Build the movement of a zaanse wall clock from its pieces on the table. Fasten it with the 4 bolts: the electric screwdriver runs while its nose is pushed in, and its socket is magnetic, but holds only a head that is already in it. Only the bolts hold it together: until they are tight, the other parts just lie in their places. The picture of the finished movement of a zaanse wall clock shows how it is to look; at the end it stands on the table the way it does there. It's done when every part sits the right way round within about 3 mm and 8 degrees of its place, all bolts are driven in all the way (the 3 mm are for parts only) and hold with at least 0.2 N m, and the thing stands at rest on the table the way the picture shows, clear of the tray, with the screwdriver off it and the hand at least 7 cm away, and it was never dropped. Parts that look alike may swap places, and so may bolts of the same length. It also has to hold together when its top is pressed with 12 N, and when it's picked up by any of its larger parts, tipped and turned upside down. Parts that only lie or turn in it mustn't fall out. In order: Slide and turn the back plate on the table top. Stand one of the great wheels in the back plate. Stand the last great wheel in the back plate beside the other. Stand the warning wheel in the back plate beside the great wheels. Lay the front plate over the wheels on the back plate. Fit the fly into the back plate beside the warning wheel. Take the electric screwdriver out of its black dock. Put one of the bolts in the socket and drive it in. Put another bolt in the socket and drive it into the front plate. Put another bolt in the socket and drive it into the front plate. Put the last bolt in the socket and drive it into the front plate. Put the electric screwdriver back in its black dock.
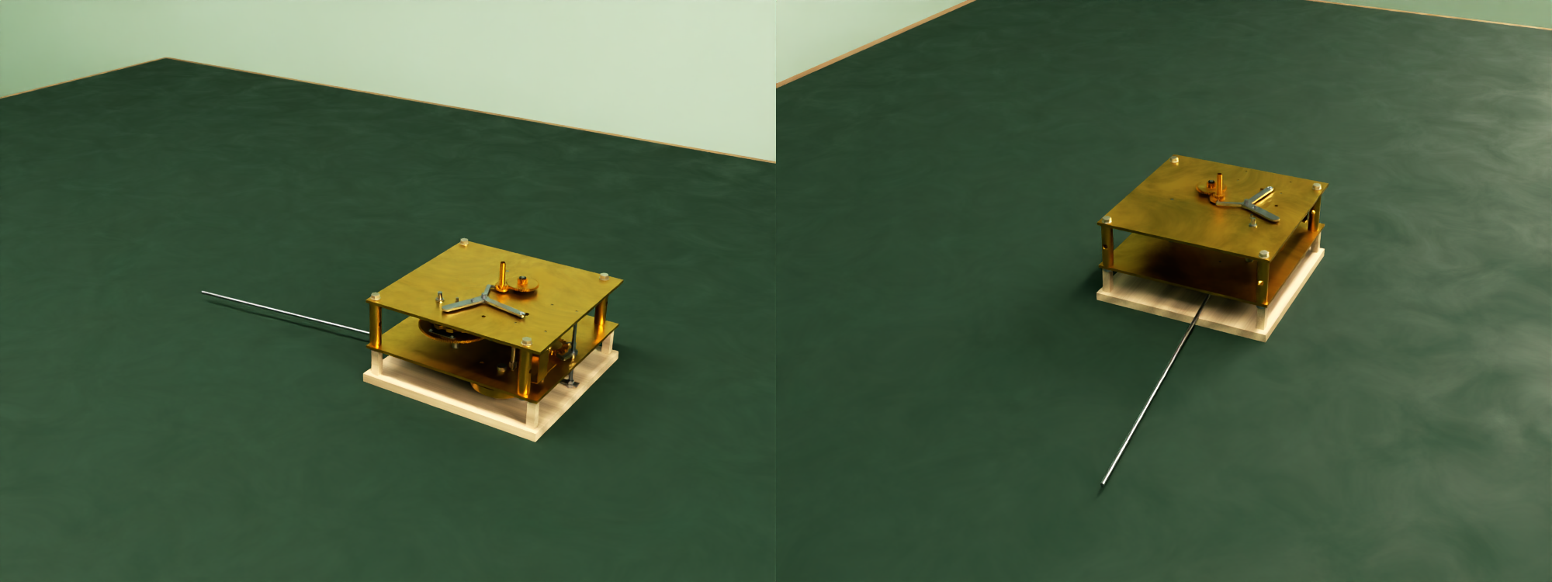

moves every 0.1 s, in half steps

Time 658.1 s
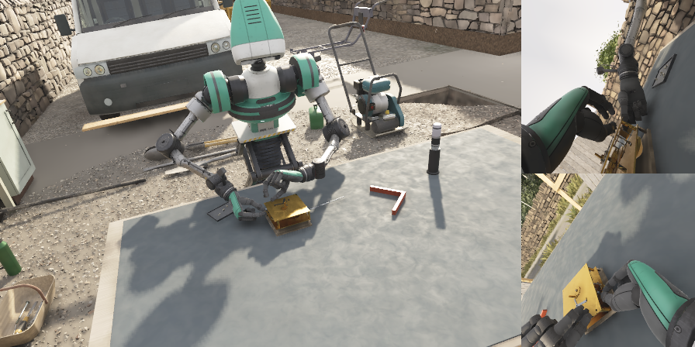C528 R475688527596527490479544413000t516541623i517553624m507545565r490542557l478541552e379651616 L483678536443549434571570490012t515466624i524440625m506440625r490460566l479461560e561668639

hold
R502500500
hold
hold
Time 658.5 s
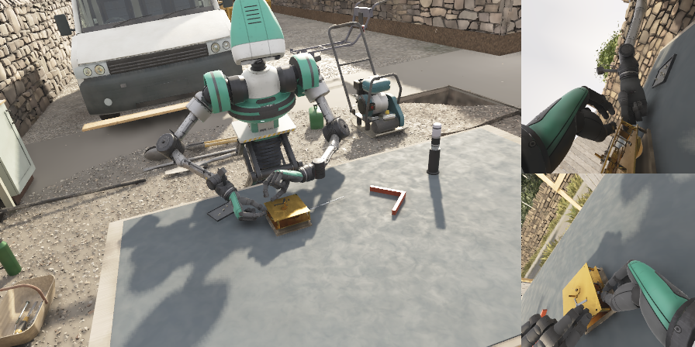C528 R476688527596527490479544413000t516541623i517553624m507545565r490542557l478541552e380651616 L483678536443549434571570490012t515466624i524440625m506440625r490460566l479461560e561668639

hold
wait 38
Rt500505499
hold
R502500500500496498500
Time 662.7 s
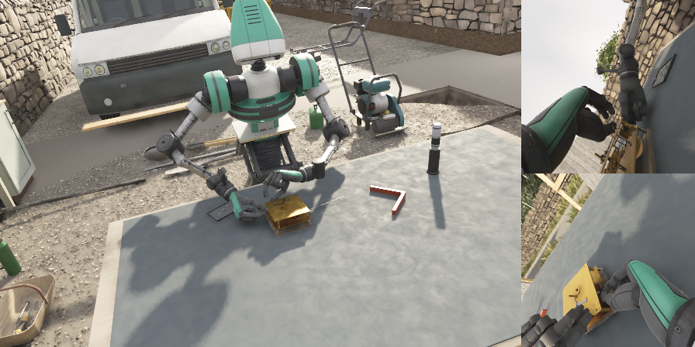C528 R476688527596527490479544413000t516542624i517553624m507545565r490542557l478541552e380651616 L483678536443549434571570490012t515466624i524440625m506440625r490460566l479461560e561668639

R504502499502490499500
R501502496500484498500t500504498
R498502493496478501500i500496499
R500500492489474503500
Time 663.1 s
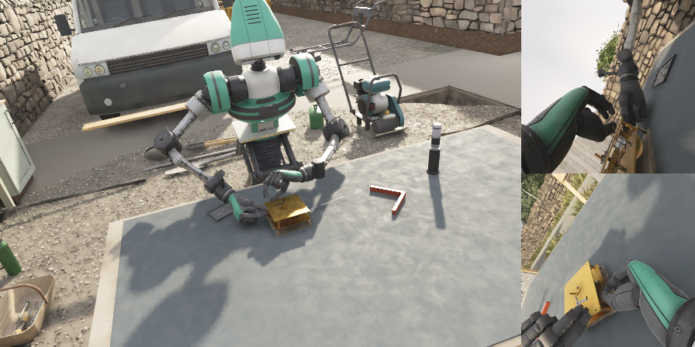C528 R476688527597526500488544411000t516541624i517553624m507545565r490542557l478541552e379646612 L483678536443549434571570490012t515466624i524440625m506440625r490460566l479461560e561668639

R503496495483472504500
R504494499476474504500r500500501
R504496501472476505500
R502494500471478507500
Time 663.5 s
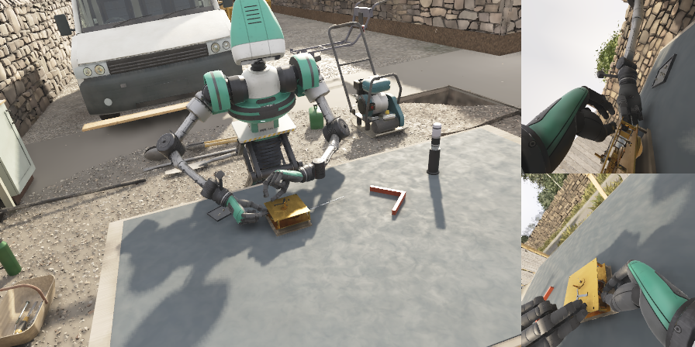C528 R476688526595530513504530405000t515541623i516553625m507545565r490542558l478541552e382650611 L483678536443549434571570490012t515466624i524440625m506440625r490460566l479461560e561668639

R504494501473480508500
R505494503475484508500
R505494503477486509500
R505496503477490509500
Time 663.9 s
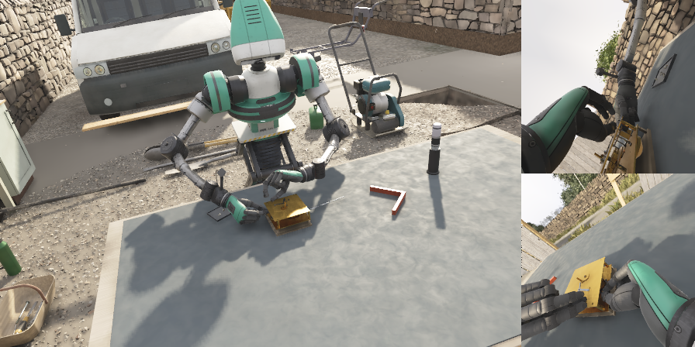C528 R477687527591538519515513402000t515543623i517553625m507545565r490542558l479541552e385654612 L483678536443549434571570490012t515466624i524440625m506440625r490460566l479461560e561668639

R503496503480490507500
R503496503482492508500t500502500
R503496503486492507500
R503498503489494503500
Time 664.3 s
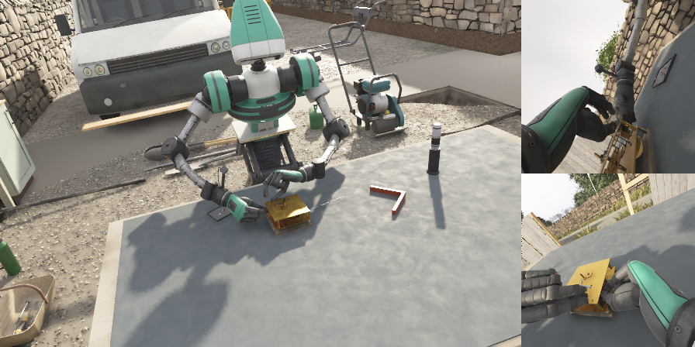C528 R477687527587545519520501402000t515542623i517553625m507545565r490542558l479541552e385655612 L483678536443549434571570490012t515466624i524440625m506440625r490460566l479461560e561668639

Rt501503499
R501500502i501496499
Rt500503499
Ri501495498
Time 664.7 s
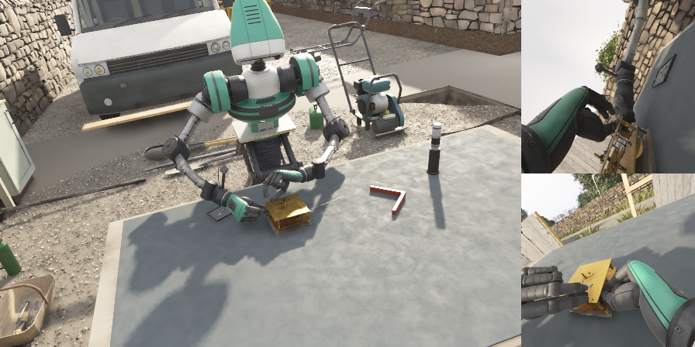C528 R478687527587546519522499402000t516543623i517553625m507545565r490542558l479541552e386655613 L483678536443549434571570490012t515466624i524440625m506440625r490460566l479461560e561668639

hold
hold
hold
hold
hold
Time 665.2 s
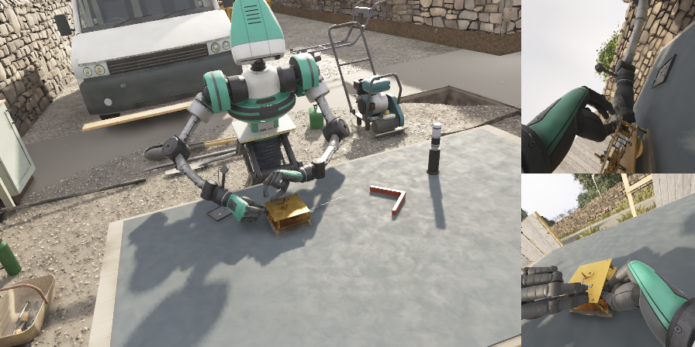C528 R478687527587546519522499402000t515543623i517552625m507545565r490542558l479541552e386655613 L483678536443549434571570490012t515466624i524440625m506440625r490460566l479461560e561668639

hold
hold
hold
hold
Rt501504499
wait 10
Ri500496499
hold
hold
hold
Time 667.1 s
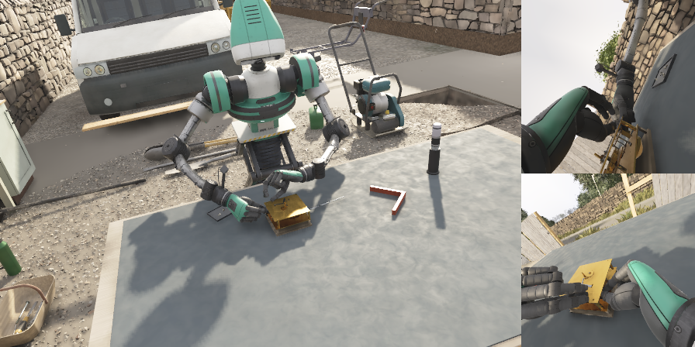C528 R478687527587546519522499402000t516543624i517553625m507545565r490542558l479541552e386655613 L483678536443549434571570490012t515466624i524440625m506440625r490460566l479461560e561668639

hold
hold
Rt500504499
hold
hold
Ri501495498
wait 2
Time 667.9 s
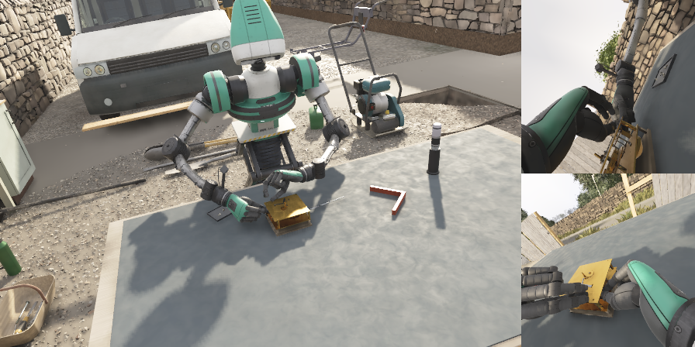C528 R478687527587546519522499402000t515543624i517552625m507545565r490542558l479541552e386655613 L483678536443549434571570490012t515466624i524440625m506440625r490460566l479461560e561668639

hold
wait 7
R500500500504500499500
R500500498511500499500
R499500496513500499500i501495499
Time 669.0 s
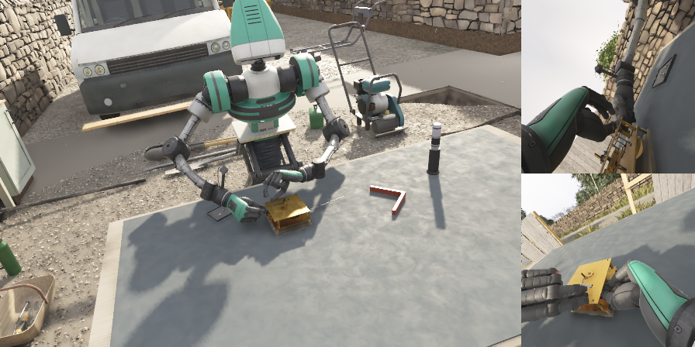C528 R478687527587544521522503402000t515543624i517552625m507545565r490542558l479541552e386655612 L483678536443549434571570490012t515466624i524440625m506440625r490460566l479461560e561668639

R499502496513500499500e499488487
R499502498513500499500t501505498
R499502498513500499500
R499502496513500497500i500496499
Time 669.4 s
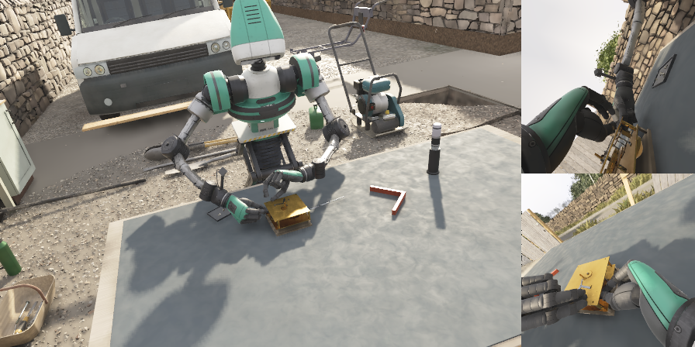C528 R477687527588541525522512403000t516542624i517551625m507545565r490542558l479541552e386653610 L483678536443549434571570490012t515466624i524440625m506440625r490460566l479461560e561668639

R499502496511500497500
Ri500497499
R500500498502500500500
Rt500507498
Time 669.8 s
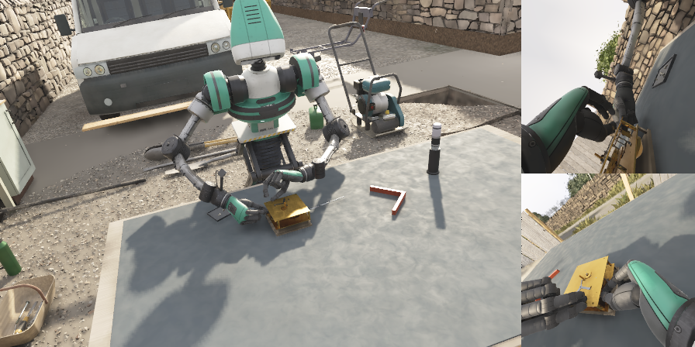C528 R478687527588539527522515404000t516542624i517551625m507545565r490542558l479541552e387653609 L483678536443549434571570490012t515466624i524440625m506440625r490460566l479461560e561668639

hold
hold
hold
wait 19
Ri500498499
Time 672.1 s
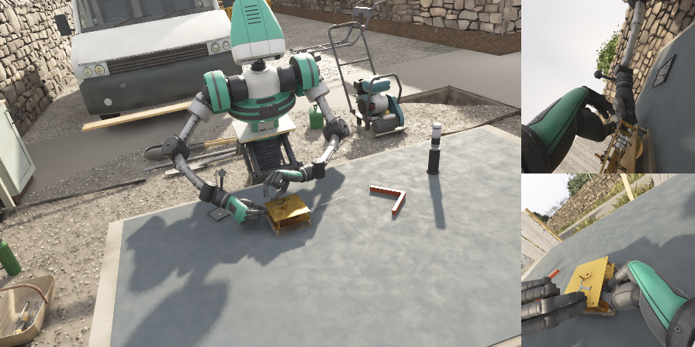C528 R478687527588540527522515404000t516542624i517551625m507545565r490542558l479541552e387653609 L483678536443549434571570490012t515466624i524440625m506440625r490460566l479461560e561668639

hold
hold
Rt499507497
hold
hold
hold
hold
hold
hold
hold
hold
Rt500506498
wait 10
Rt500503499i500499500
Rt500499500i500499500
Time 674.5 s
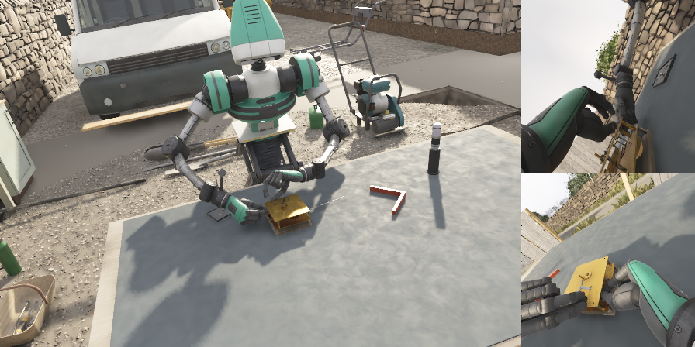C528 R478687527588540527522515404000t515542624i517552625m507545565r490542558l479541552e387653609 L483678536443549434571570490012t515466624i524440625m506440625r490460566l479461560e561668639

Ri500501500
Rt500499500i500502500
Rt500499500
hold
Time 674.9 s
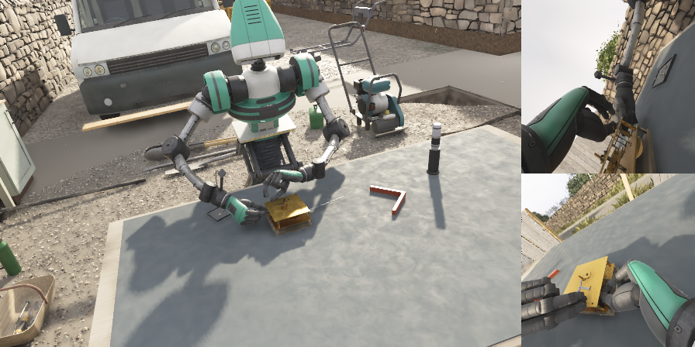C528 R477687526588540527522515404000t515539624i517553625m507545565r490542558l479541552e387653609 L483678536443549434571570490012t515466624i524440625m506440625r490460566l479461560e561668639

Rt500498500i499503500
hold
Rm500500501r500500501l500500501
Rt500498500i500502500m500498504r500499504l500499504
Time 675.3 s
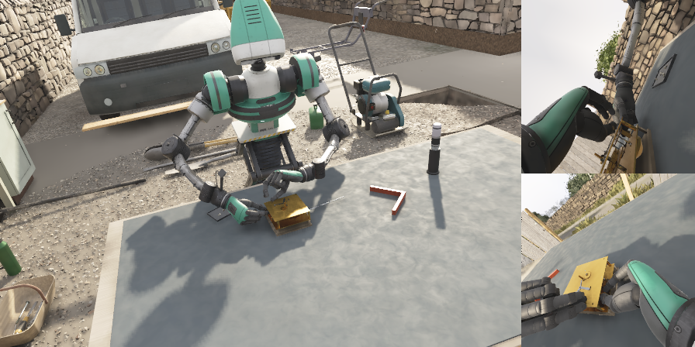C528 R477687526588540527522515404000t515538624i516556625m507545565r490542558l479541552e387653609 L483678536443549434571570490012t515466624i524440625m506440625r490460566l479461560e561668639

Ri500502500m500499503r500499505l500498505
Ri500502500m500500502r500499505l500499504
R500500502t500499500m500500502r500499504l500499503
R499498504
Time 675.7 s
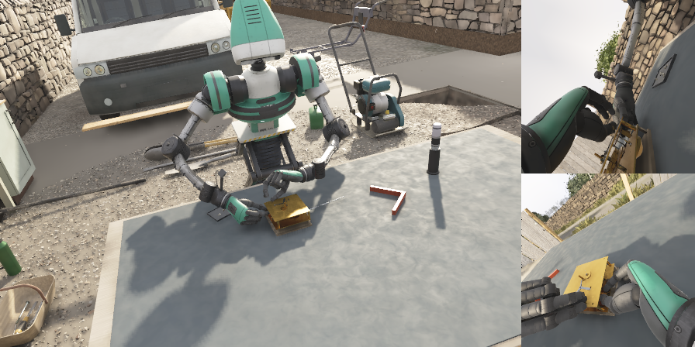C528 R478687526588540527522515404000t515536624i516557625m507544569r490541565l479539558e387653609 L483678536443549434571570490012t515466624i524440625m506440625r490460566l479461560e561668639

R498498508m500500502l500500502
R496498509m500500502l500500501
R494500509m500500502
R492500508m499500502
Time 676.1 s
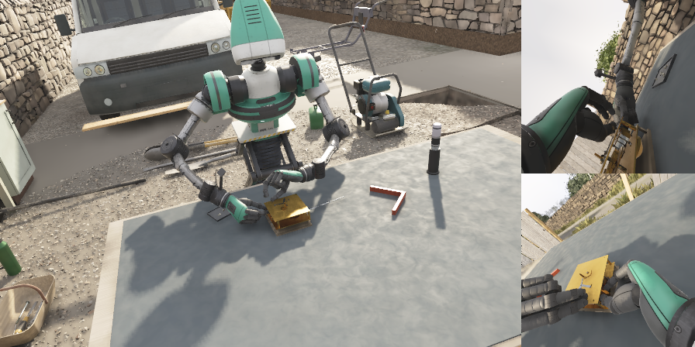C528 R477687528588540526522515404000t515536624i516558625m507543571r490540566l479539560e385653610 L483678536443549434571570490012t515466624i524440625m506440625r490460566l479461560e561668639

R492500508m499500502
R493500511m500500502
R495500511i500498500m500500502
R495500513
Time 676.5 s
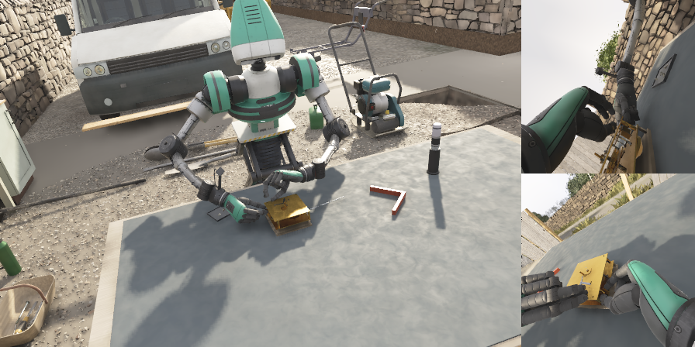C528 R475687529588540526522515404002t515536624i516561626m506543574r490540566l479539560e384652612 L483678536443549434571570490012t515466624i524440625m506440625r490460566l479461560e561668639

R496500516i500496499
R499498512
R503498511
R504498509
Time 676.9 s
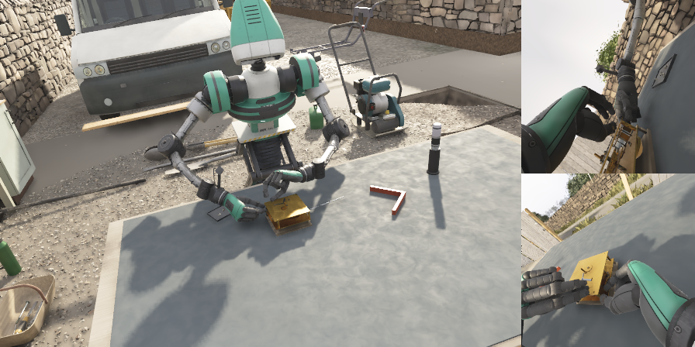C528 R475687532588540526522515404001t515536624i515560626m506543575r490540566l479539560e382651613 L483678536443549434571570490012t515466624i524440625m506440625r490460566l479461560e561668639

R504500507
hold
R500500500
R494498499i500501500
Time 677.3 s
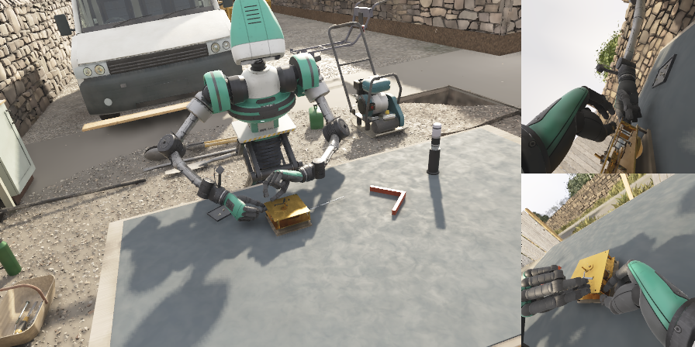C528 R475687533588540526522515404000t515536624i516557625m506543575r490540566l479539560e382651613 L483678536443549434571570490012t515466624i524440625m506440625r490460566l479461560e561668639

R488498497
R483498496
R481498495
R483500496
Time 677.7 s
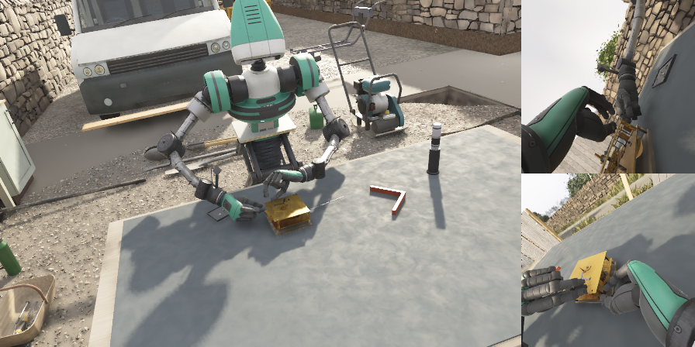C528 R472687532588540527522515404000t515536624i516558625m506543575r490540566l479539560e381651614 L483678536443549434571570490012t515466624i524440625m506440625r490460566l479461560e561668639

R489500495
hold
hold
hold
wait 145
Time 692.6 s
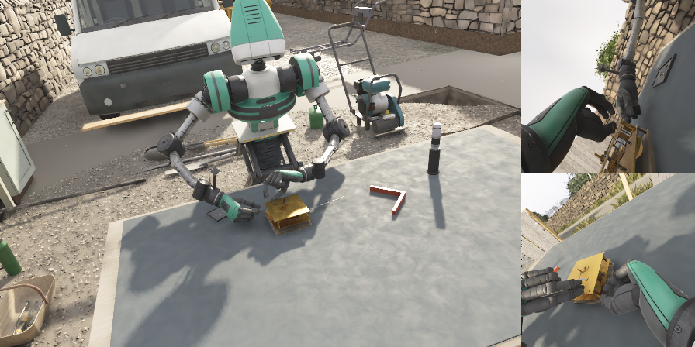C528 R471687531588540527522515404000t515536624i516558625m506543575r490540566l479539560e381651614 L483678536443549434571570490012t515466624i524440625m506440625r490460566l479461560e561668639

R498494501t500499500 L502494500
R494482500 L503482505e516492500
R488464497t500498500i500502500 L508462510
R483444496 L511444513
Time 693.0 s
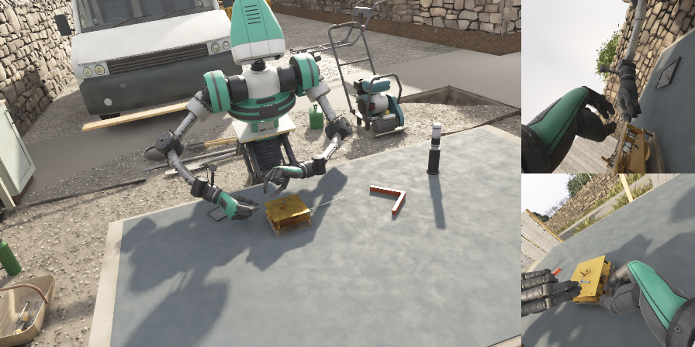C528 R469682531588540526522515404002t515534624i516559625m506543575r490540566l479539560e380649614 L484673537443549434571570490012t515466624i524440625m506440625r490460566l479461560e564666639

R481440495 L515438514
R485448494 L511448513
R491468496 L506468510
R496486499
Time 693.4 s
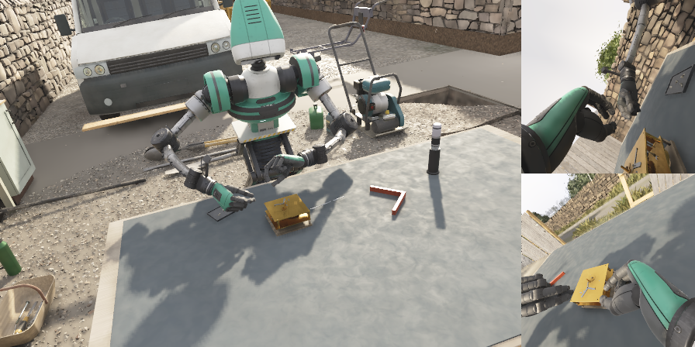C528 R466673530588540526522515404003t515533624i516560625m506543575r490540566l479539560e376644614 L486664539443549434571570490012t515466624i524440625m506440625r490460566l479461560e570664640

L500496500
hold
R500498500
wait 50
Lt500505501i500493502m500497501r500500501
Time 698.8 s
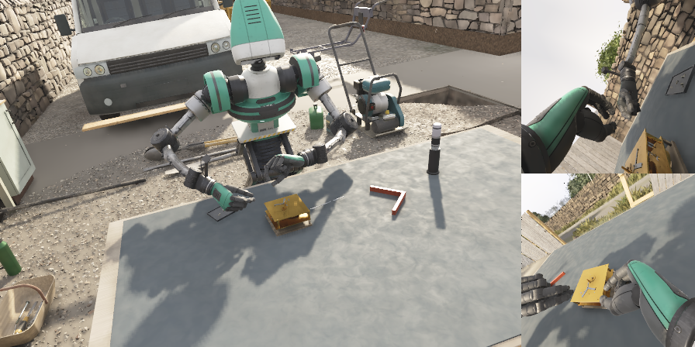C528 R466673530588540527522515404003t515533624i516560625m506543575r490540566l479539560e376644614 L486664539443549434571570490012t515466624i524439625m506440625r490460566l479461560e570663640

Lt500519503i500479503m500486503r500501513l501502505
Lt500534502i499468502m499470503r499493537l500499526
Lt500538498i498468498m498466501r497456552l496475546
Lt500527496i497476496m498470498r498439540l492440537
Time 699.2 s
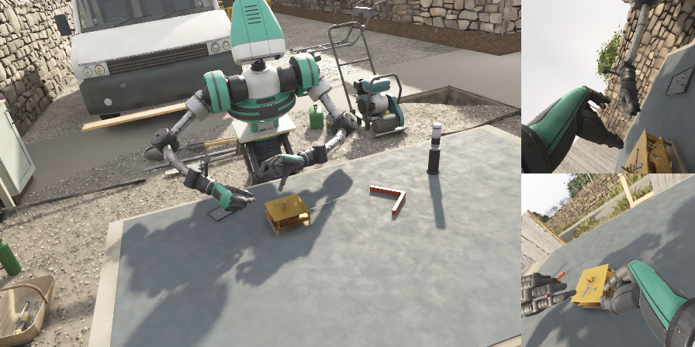C528 R466673530588540527522515404003t515533624i516560625m506543575r490540566l479539560e376644614 L486664539443549434571570490083t515503625i523404627m505406628r488436617l478449601e570663640

Lm499482497r499449516l490438514
Lr500474500l496461495
Lr500488498l500487494
Ll502496498
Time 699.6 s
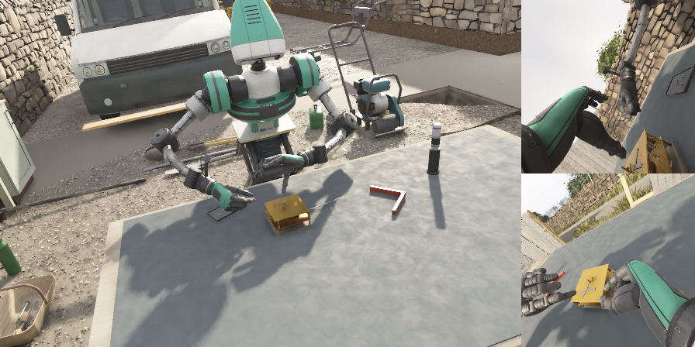C528 R466673530588540527522515404003t515533624i516560625m506543575r490540566l479539560e376644614 L486664539443549434571570490096t515512623i521396625m504394626r488395622l472398604e570663640

hold
hold
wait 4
L502500500
L509498504499496498500
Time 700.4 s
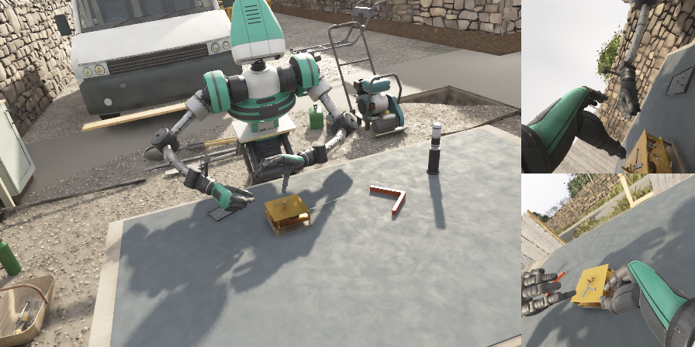C528 R466673530588540527522515404003t515533624i516560625m506543575r490540566l479539560e376644614 L486664539443549434571570490096t515512623i521396625m504394626r488394622l472396602e570663640

L523498508497492495500e530490514
L540500514498488491500
L560500517497482487500
L576500525496478483500
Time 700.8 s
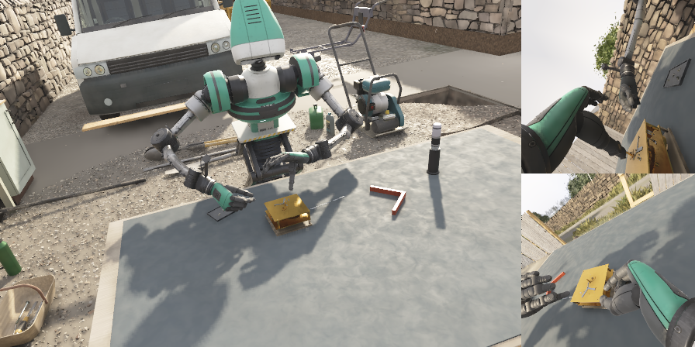C528 R466673530588539527522515404003t515533624i516560625m506543575r490540566l479539560e376644614 L494664541452551429576565495096t515512623i521396625m504394626r488394622l472396602e578661644

L588498528495474480500
L595500532495470478500e595422549
L591502531495470478500
L574500527496478484500e565420535
